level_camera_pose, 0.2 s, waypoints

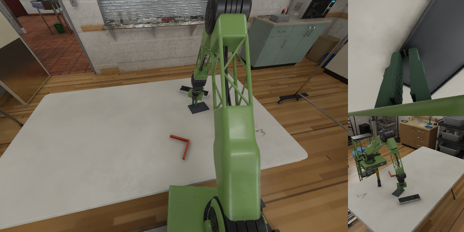R 166 744 791, -1 100 1, 91 1 -42, 11. Base. Head 2 48. Camera 747, 0 74 67, 100 0 0
R541686448499600501591501458011 B500500500 E500500

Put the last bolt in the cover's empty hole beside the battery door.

R541687448499600501591501458000
